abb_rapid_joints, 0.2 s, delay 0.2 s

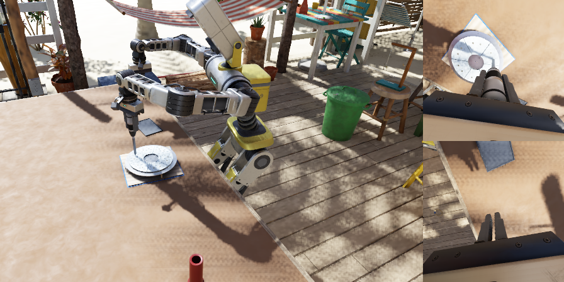R joints 89 78 -81 107 -88 98 -73, 389 -390 158, 0 0 -100, 98 20 0, 7. L joints 106 23 -100 87 -75 87 -80, 474 75 184, 0 0 -100, 62 -79 0, 33. Torso joints 332. Base. Camera 498 1232 873, -25 -79 -55, -96 28 4
T_ROB_R: MoveAbsJ [88.6,78.2,-80.6,106.6,-87.6,97.8,-73.2], vmax, fine, tool0;
T_ROB_R: g_MoveTo 7.2;
T_ROB_L: MoveAbsJ [106.4,23.0,-100.4,86.6,-74.6,87.1,-79.9], vmax, fine, tool0;
T_ROB_L: g_MoveTo 33.2;
Set_torso [332.5];
Set_base [0.0,0.0,0.0];

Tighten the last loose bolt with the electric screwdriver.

T_ROB_R: g_MoveTo 8.6;
T_ROB_L: MoveAbsJ [106.1,23.0,-100.6,86.8,-74.9,86.7,-79.7], vmax, fine, tool0;
T_ROB_L: g_MoveTo 23.2;
Set_base [-0.1,0.0,0.0];
